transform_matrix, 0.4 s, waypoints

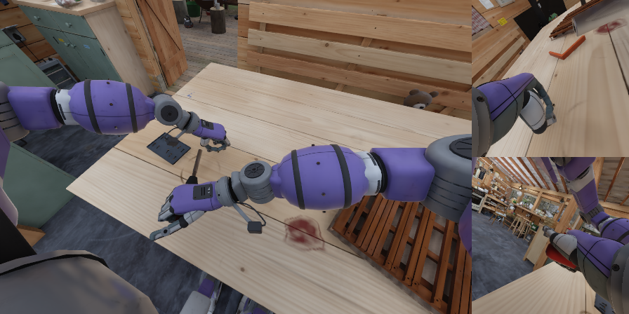R 191 200 94, -40 43 -81, -36 73 57, 0, tips 66 95 79, 22 49 86, 5 44 80, -12 41 73. L 456 233 34, 4 -5 -100, -58 81 -6, 0, tips 18 -40 105, 19 -53 107, 7 -45 63, -10 -43 56. Base. Head 25 55. Camera 167 30 489, 52 24 -82, 42 -91 0
right matrix: -0.839 -0.365 -0.403 0.191 -0.526 0.734 0.431 0.200 0.138 0.573 -0.808 0.094; gripper: 0.000; thumb: 0.066 0.095 0.079; index: 0.022 0.049 0.086; middle: 0.005 0.044 0.080; ring: -0.012 0.041 0.073
left matrix: -0.812 -0.583 0.041 0.456 -0.584 0.810 -0.046 0.233 -0.006 -0.062 -0.998 0.034; gripper: 0.000; thumb: 0.018 -0.040 0.105; index: 0.019 -0.053 0.107; middle: 0.007 -0.045 0.063; ring: -0.010 -0.043 0.056
base: 0.000 0.000 0.000
head: 0.429 0.960

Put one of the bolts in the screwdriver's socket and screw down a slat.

right matrix: -0.840 -0.368 -0.399 0.191 -0.525 0.734 0.430 0.199 0.135 0.571 -0.810 0.094; thumb: 0.064 0.096 0.079; index: 0.022 0.047 0.081; middle: 0.005 0.044 0.074; ring: -0.012 0.042 0.069
left matrix: -0.875 -0.483 -0.032 0.454 -0.484 0.874 0.045 0.239 0.007 0.055 -0.998 0.095; thumb: 0.019 -0.045 0.103; index: 0.020 -0.049 0.105; middle: 0.006 -0.045 0.064
